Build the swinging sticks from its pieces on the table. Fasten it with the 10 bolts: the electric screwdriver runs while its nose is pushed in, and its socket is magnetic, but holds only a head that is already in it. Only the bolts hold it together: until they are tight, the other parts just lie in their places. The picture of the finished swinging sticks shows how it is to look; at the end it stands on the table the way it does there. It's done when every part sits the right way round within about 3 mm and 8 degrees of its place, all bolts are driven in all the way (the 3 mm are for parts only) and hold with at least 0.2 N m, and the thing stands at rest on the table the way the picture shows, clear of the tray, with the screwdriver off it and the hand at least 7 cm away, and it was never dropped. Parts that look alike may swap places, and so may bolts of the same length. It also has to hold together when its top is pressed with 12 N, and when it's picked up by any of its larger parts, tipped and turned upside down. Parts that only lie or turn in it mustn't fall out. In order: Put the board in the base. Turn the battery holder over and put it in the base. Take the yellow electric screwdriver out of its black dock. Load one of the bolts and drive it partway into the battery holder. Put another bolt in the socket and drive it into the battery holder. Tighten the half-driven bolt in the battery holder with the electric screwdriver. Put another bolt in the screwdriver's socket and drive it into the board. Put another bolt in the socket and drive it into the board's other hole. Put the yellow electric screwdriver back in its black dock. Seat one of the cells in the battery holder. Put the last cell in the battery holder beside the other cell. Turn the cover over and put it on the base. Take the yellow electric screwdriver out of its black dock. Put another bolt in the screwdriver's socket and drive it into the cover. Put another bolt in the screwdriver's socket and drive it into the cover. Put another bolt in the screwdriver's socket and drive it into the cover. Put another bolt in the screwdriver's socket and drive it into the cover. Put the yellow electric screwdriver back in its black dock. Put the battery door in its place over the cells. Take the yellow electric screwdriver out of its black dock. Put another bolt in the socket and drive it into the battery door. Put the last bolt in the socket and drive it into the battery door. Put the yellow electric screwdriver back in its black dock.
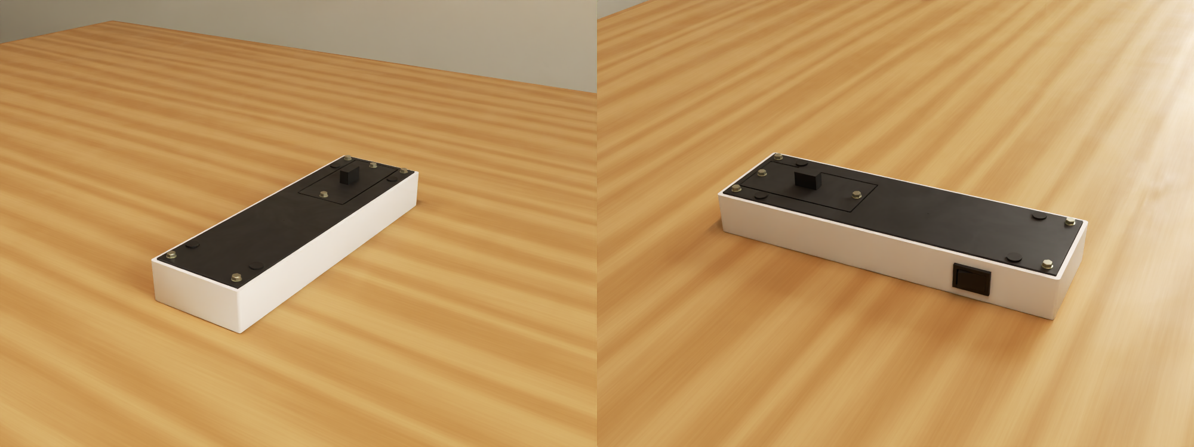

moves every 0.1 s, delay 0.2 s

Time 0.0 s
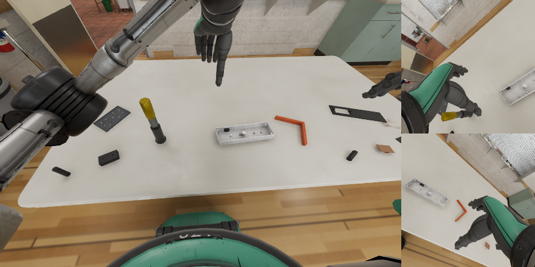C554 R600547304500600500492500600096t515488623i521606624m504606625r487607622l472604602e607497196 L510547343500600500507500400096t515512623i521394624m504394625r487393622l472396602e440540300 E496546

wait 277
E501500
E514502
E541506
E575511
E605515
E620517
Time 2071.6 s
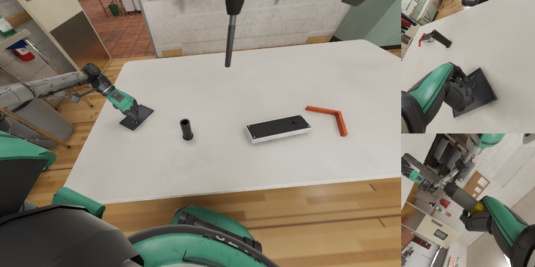C555 R499494326442508581419507441000t535561604i520535571m506535571r491530566l478529564e597534259 L408616355496599509410493543004t517467606i518439608m506456574r491460566l479461559e385538287 E520546

L499501500494485495500t500499500i500502500
L500501500496489496500t500498499i500502499
L499500500498493498500t501495498i501505498m500500498r500500498l500500499
L500500500499496499500t501492496i502507496m500500497r500500497l500500497
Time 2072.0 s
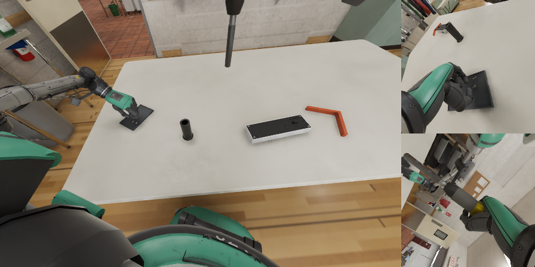C555 R499494326442508581419507441000t535561604i520535571m506535571r491530566l478529564e597534259 L408617355502600501403502522003t518466606i518440608m506456574r491460566l479461559e385539287 E520546

Rm499510483 Lt501494497i501506497m500500497
Lt499503502i499497502m500500502r499500502l500500502
Rl500510484 Lm500500502r500500502l500500502
Lt499505503m500500502r500500502
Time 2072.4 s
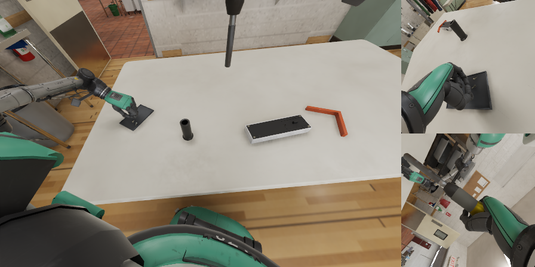C555 R499494326442508581419507441000t535561604i520535571m505535571r491530566l478529564e597534259 L408617355503600499402503517000t518459603i519446605m506456571r491460563l479461557e385539287 E520546

Rr498512486 Lm500500501r500500501l500500501
hold
hold
Ri500509486
hold
hold
hold
hold
hold
Ri501509485
hold
hold
hold
hold
hold
Ri502509486
hold
Rl499509484
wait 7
Ri501509486
hold
hold
hold
hold
Rl500509483
hold
hold
hold
hold
hold
L500501499
L500504499500499500500
L501508499500498500500
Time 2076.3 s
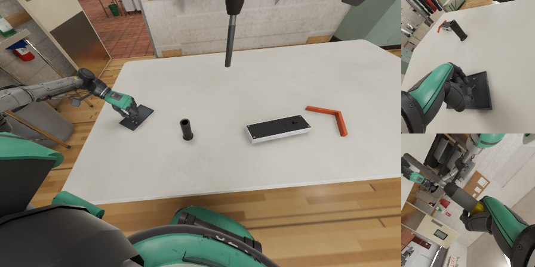C555 R499494326442508581419507441000t535561604i520535571m505535571r491530566l479529564e597534259 L408617355503600499402503517002t517465607i518441608m506457574r490460566l479461560e385539287 E520546

L501511499500498499500
L500510499
L499507499500499500500
L500503500
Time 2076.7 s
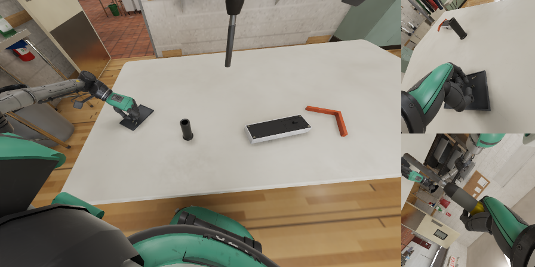C555 R499494326442508581419507441000t535561604i520535571m505535571r491530566l479529564e597534259 L408620355504600499401504515002t517465607i518441608m506457574r490460566l479461560e385540287 E520546

hold
L500500500
hold
hold
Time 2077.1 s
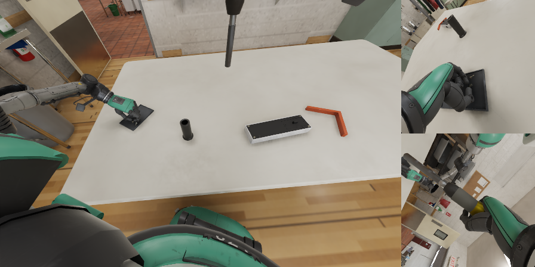C555 R499494326442508581419507441000t535561604i520535571m505535571r491530566l479529564e597534259 L408622355504600499401504515002t517465607i518441608m506457574r490460566l479461560e386541287 E520546

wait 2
L500500499
Rr499513487 L500501500
L500502500
L500502500
L500502499
L500499500
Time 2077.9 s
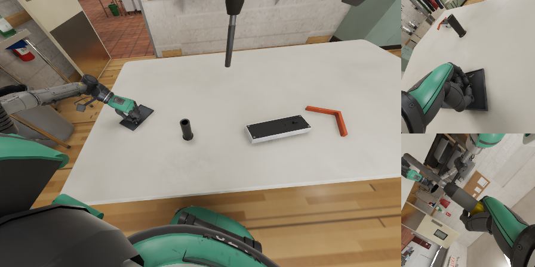C555 R499494326442508581419507441000t535561604i520535571m505535571r491531566l479529564e597534259 L408623355504600499401504515001t517465606i518441608m506457574r490460566l479461560e386541288 E520546

hold
hold
Rr498512486
hold
hold
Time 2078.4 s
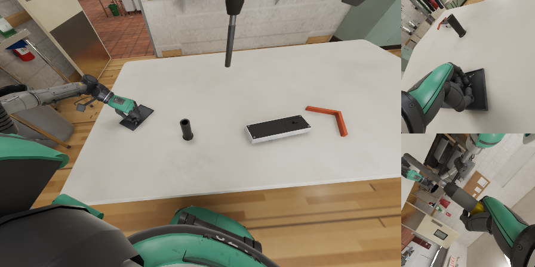C555 R499494326442508581419507441000t535561604i520535571m505535571r491530566l479529564e597534259 L408622355504600499401504515001t517465606i518441608m506457574r490460566l479461560e386541288 E520546

L500500499
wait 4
Lt500495500i500504500
Li500505500
hold
Lt500497500i500505500
Ri500509486 Li500504500
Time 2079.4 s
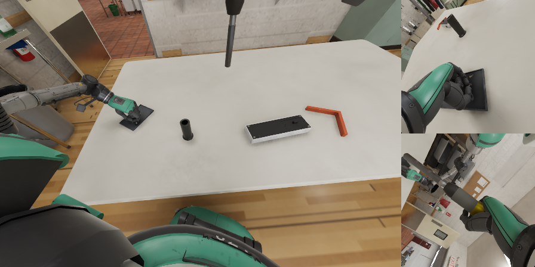C555 R499494326442508581419507441000t535561604i520535571m505535571r491530566l479529564e597534259 L408623355504600499401504515000t517462606i518444608m506457574r490460566l479461560e386541288 E520546

L500497500t500497500
Lt500500499i500501499m500500499r500500499l500500499
L500501500m500500498r500500498l500500498
Lt501498498i501503498m500500497
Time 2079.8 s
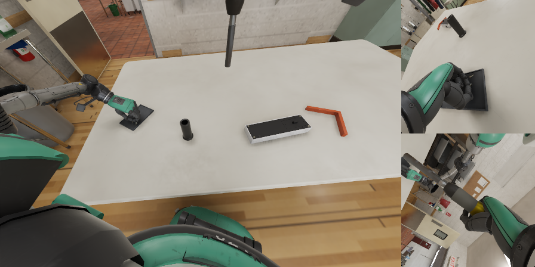C555 R499494326442508581419507441000t535561604i519535571m505535571r491530566l479529564e597534259 L408622355504600499401504515000t517460607i519447609m506457574r490460566l479461560e386541288 E520546

Lr500499498l501500498
Ri501509485
Lm500500499
L500498500r500500499
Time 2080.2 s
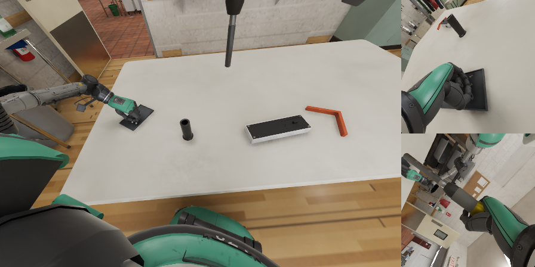C555 R499494326442508581419507441000t535561604i519535571m505535571r491530566l479529564e597534259 L408623355504600499401504515000t518461606i519447608m506457571r490459564l479461557e386541288 E520546

L500495500
L500490499
L500487499i500502499
Ri502509486 L500487499t500498499
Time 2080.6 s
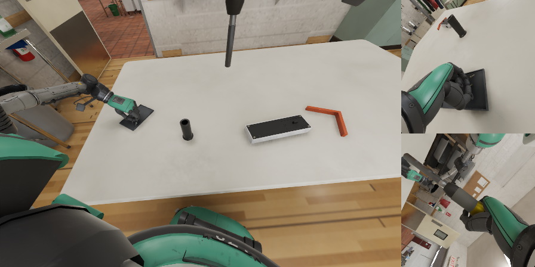C555 R499494326442508581419507441000t535561604i519535571m505535571r491530566l479529564e597534259 L408621355504600499401504515000t518460606i519447608m506457570r490459563l479461557e386541288 E520546

L500491500
L500495500
hold
hold
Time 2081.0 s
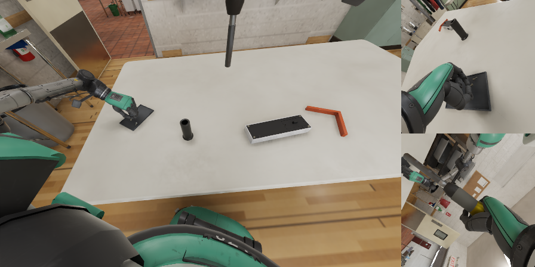C555 R499494326442508581419507441000t535561604i520535571m505535571r491530566l479529564e597535259 L408617355504600499401504515000t518460606i519447608m506457570r490459563l479461557e384539286 E520546

hold
Rl499510484
Rm500510483
hold
hold
hold
Ri501509486
hold
hold
hold
hold
Rm499510483
hold
hold
hold
Rl500510483
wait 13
Rl499509484
hold
hold
hold
hold
L500498499500499500500
L499496499500498500500
L498494499501495500500
L498493499501493500500
L497495498500490500500
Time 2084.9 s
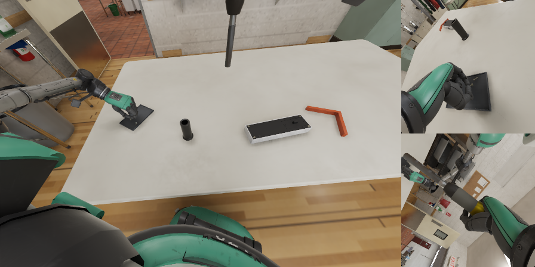C555 R499494326442508581419507441000t535561604i520535571m506535571r491530566l478529564e597534259 L408616355504600499401504513000t518460606i519447608m506457570r490459563l479461557e384539285 E520546

L497500498500488499500
L497507497500489499500
L497512496500492499500
Ri500509485m499510483 L498513497500495499500
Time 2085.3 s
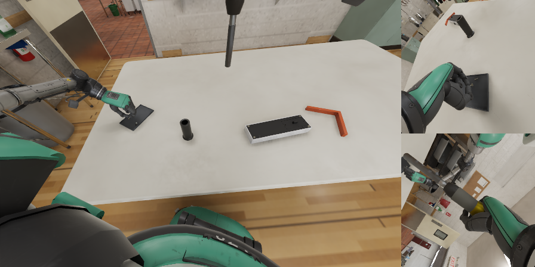C555 R499494326442508581419507441000t535561604i520535571m506535571r491530566l478529564e597534259 L407615355504600500400504500000t518460606i519447608m506457570r490459563l479461557e381537281 E520546

L499512499500497499500
L500509500
L500506500
Rl500510483
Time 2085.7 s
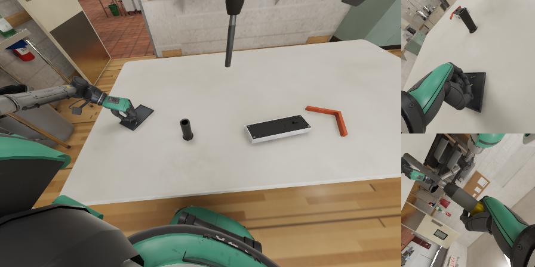C555 R499494326442508581419507441000t535561604i519535571m505535571r491530566l478529564e597535259 L406620354505600500400505492000t518460606i519447608m506457570r490459563l479461557e381538280 E520546

Ri501509486
hold
hold
hold
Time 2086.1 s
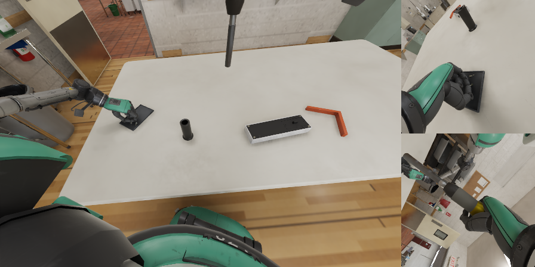C555 R499494326442508581419507441000t535561604i519535571m505535571r491530566l479529564e597534259 L406622354506600500401506492000t518460606i519447608m506457570r490459563l479461557e381538281 E520546

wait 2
L500501500
Ri502509486
L500502499
hold
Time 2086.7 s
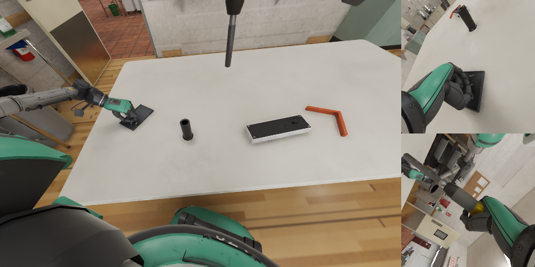C555 R499494326442508581419507441000t535561604i519535571m505535571r491530566l479529564e597534259 L406622354505600500401505492000t518460606i519447608m506457570r490459563l479461557e381538281 E520546

L500501499
hold
hold
hold
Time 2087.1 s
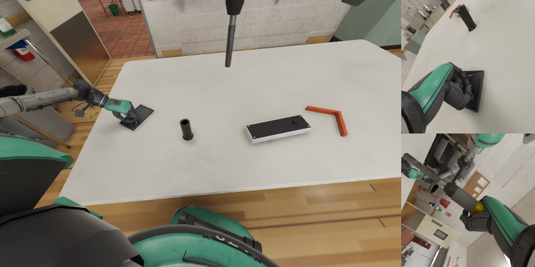C555 R499494326442508581419507441000t535561604i520535571m505535571r491530566l479529564e597534259 L406622354505600500401505492000t518460606i519447608m506457570r490459563l479461557e381538281 E520546

hold
hold
Lt500499500i500501500
Lt500501500i500499500
hold
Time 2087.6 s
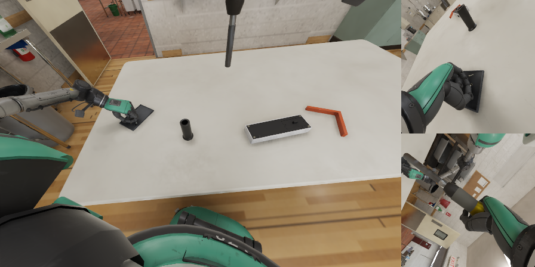C555 R499494326442508581419507441000t535561604i520535571m505535571r491530566l479529564e597534259 L406622354505600500400505492000t518460606i519447608m506457570r490459563l479461557e381538281 E520546

Ri501509486 Lt500502500i500498500
Rl499509484 Lt500504500i499496500
Lt500506501i499494500
Lt500507500i499494500m500500502r500500502l500500502
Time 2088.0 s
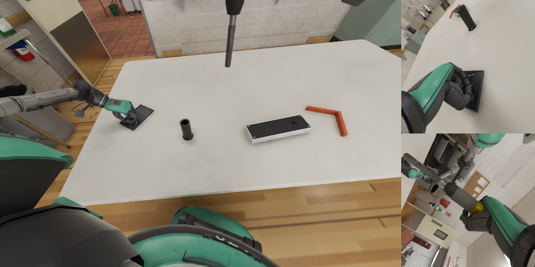C555 R499494326442508581419507441000t535561604i520535571m505535571r491530566l479529564e597534259 L406622354505600500400505492000t518461606i519446608m506457570r490459563l479461557e381538281 E520546

Lt500506500
Lt500505500m500500502r500500502
Lm500500502r500500502l500500501
Ll500500501
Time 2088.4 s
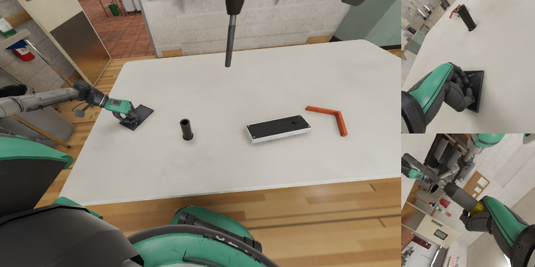C555 R499494326442508581419507441000t535561604i520535571m505535571r491530566l478529564e597534259 L406622354505600500400505492004t518467606i518440608m506457571r490459564l479461558e381538281 E520546

hold
Lt500500499
Lt500499500
hold
Rl500509483 Lt500497500
Lt500499501
Lt500498500i500502499
Li500500499m500500501
hold
Lt500499500i500499500
L500499500
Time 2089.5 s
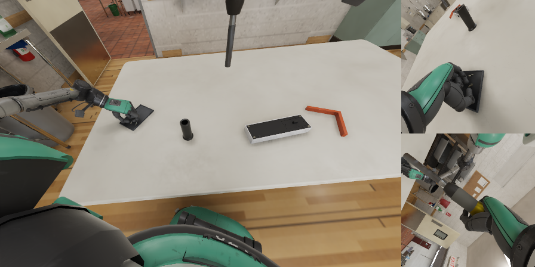C555 R499494326442508581419507441000t535561604i520535571m505535571r491530566l479529564e597534259 L406622354505600500400505492004t518467606i518439607m506457574r490459566l479461559e381538281 E520546

L500497500
L500494500
L501490499
L502487499
L503485500500501501500
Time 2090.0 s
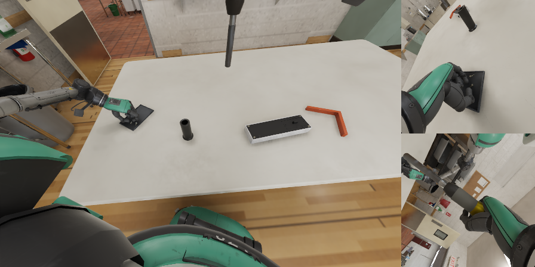C555 R499494326442508581419507441000t535561604i520535571m505535571r491530566l479529564e597534259 L406621354505600500400505492004t518467606i518439607m506457574r490459566l479461559e381538281 E520546

L502488501
L501493501i500501500
L499499500500499501500t500499500
L497503499t501495498i501505498m500500498r500500498l500500498
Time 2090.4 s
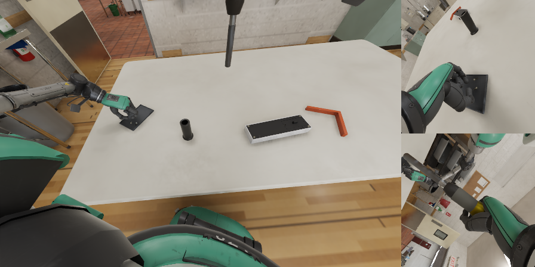C555 R499494326442508581419507441000t535561604i520535571m505535571r491530566l479529564e597535259 L407616354504600500400504493004t518467606i518439607m506457574r490459566l479461559e380537279 E520546

L497503498t501491496i501508496m500500497r500500497
L498502499t501491496i502508496m500500497l501500497
Lt499503502i499497502m500500499r499500500l501500500
Lt499506503m500500502r500500502l500500502
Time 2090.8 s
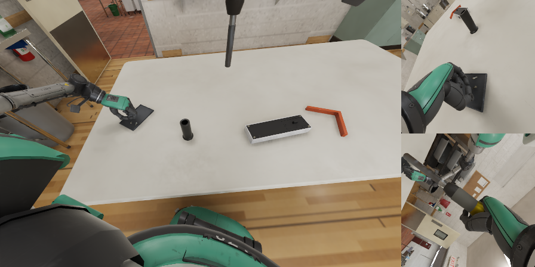C555 R499494326442508581419507441000t535561604i520535571m505535571r491530566l479529564e597535259 L406617354504600500400504492000t518460604i519445605m507457572r490459564l479461558e380536279 E520546

Lr500500502l500500502
Lm500500502r500500502l500500502
hold
hold
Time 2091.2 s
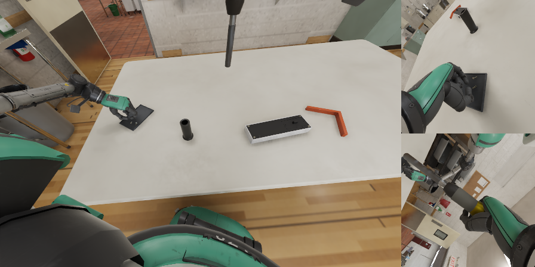C555 R499494326442508581419507441000t535561604i520535571m505535571r491530566l479529564e597534259 L406617354504600500400504492001t517465606i518441608m507457574r490460566l479461559e380537279 E520546

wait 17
Rm500510484
Ri500509485
hold
hold
hold
hold
Ri501509486
hold
Rm499510483
hold
hold
Rl500510484
hold
Rr498512485
Ri502509485 L500502499
L500505498500501500500
L500509497
L500510498500501500500
L500509498500501500500
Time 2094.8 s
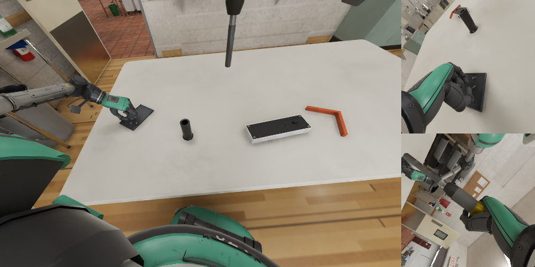C555 R499494326442508581419507441000t535561604i520535571m506535571r491530566l479529564e597534259 L406618353504600500400504492001t517465606i518441608m507457574r490460566l479461560e380537279 E520546

Rr499512486 L500506499
hold
hold
hold
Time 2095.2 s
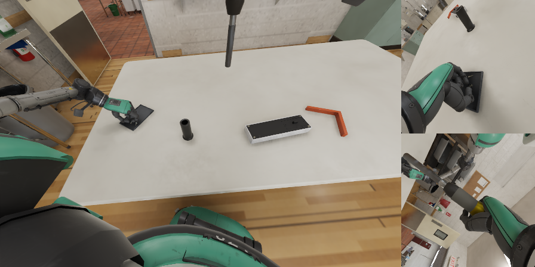C555 R499494326442508581419507441000t535561604i520535571m506535571r491530566l479529564e597534259 L406622353504600500400504493001t517465606i518441608m507457574r490460566l479461560e381538280 E520546

Ri501509486l499509484
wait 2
L500500500
L500501499
Rr498512486 L500502499
L500502499
L500502500
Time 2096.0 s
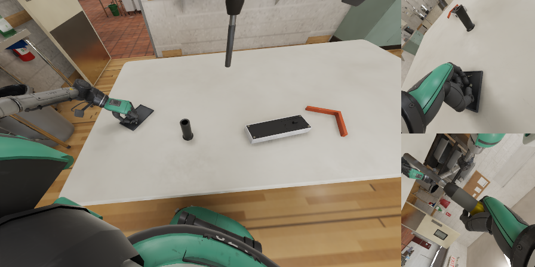C555 R499494326442508581419507441000t535561604i520535571m506535571r491530566l478529564e597534259 L406622353504600500400504493001t517465606i518441608m507457574r490460566l479461560e381538281 E520546

L500502500
L500499500
Lt500501501
Rr498513487
hold
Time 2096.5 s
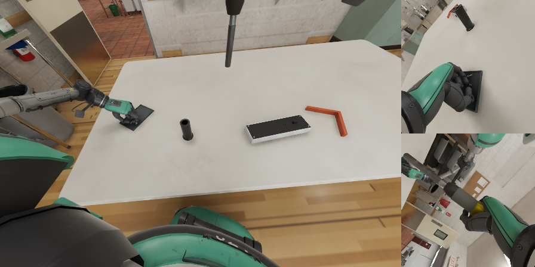C555 R499494326442508581419507441000t535561604i520535571m505535571r491530566l478529564e597535259 L406623353504600500400504493001t518465606i518441608m507457574r490460566l479461560e381538281 E520546

hold
L500500499
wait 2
Rl500510483
hold
Lt500499500i500501500
Lt500495500i500505500
hold
Li500505500
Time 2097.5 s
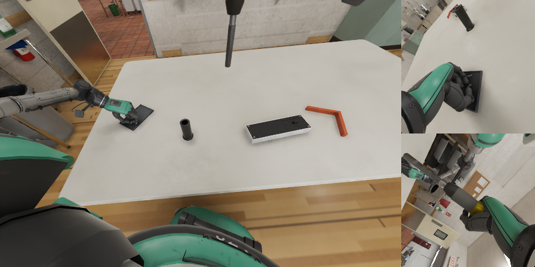C555 R499494326442508581419507441000t535561604i520535571m505535571r491530566l479529564e597534259 L406623353504600500400504493001t517465606i518441608m507457574r490460566l479461560e381538281 E520546

Li501505500
Lt500499500
Li500501500
Lt500499499i500501499m500500499r500500499l500500499
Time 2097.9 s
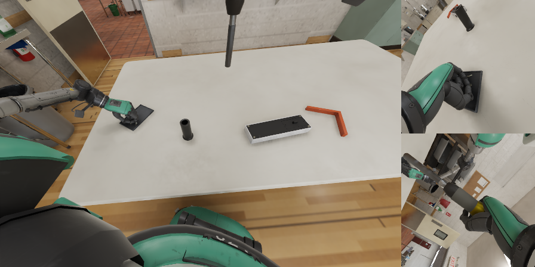C555 R499494326442508581419507441000t535561604i520535571m505535571r491530566l479529564e597534259 L406623353504600500400504493000t517461607i519447608m507457574r490460566l479461560e381538281 E520546

Rr499512486 Lm500500498r500500498l500500498
Rm499509483 Lr500500497
Lm500500498l501500498
L500499500
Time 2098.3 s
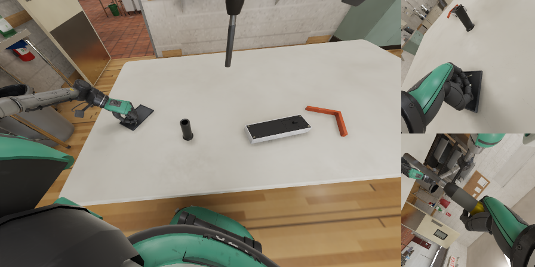C555 R499494326442508581419507441000t535561604i520535571m505535571r491530566l479529564e597534259 L406623353504600500400504493000t517461606i519447608m507457573r490460565l478461558e381538281 E520546

L500497500r500500499
L500493500m500500499
L500489499
Rl499509484 L500487499
L500488500
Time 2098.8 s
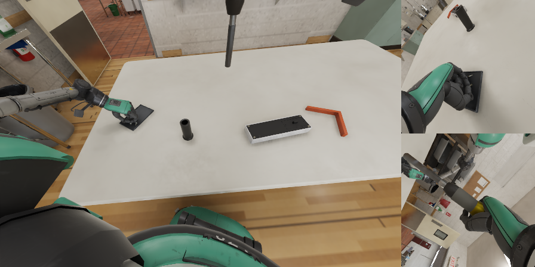C555 R499494326442508581419507441000t535561604i520535571m505535571r491530566l479529564e597534259 L406622353504600500400504493000t517461606i519448608m507457571r490460563l479461557e380538280 E520546

L500492500
hold
Lt501499499
L500499500
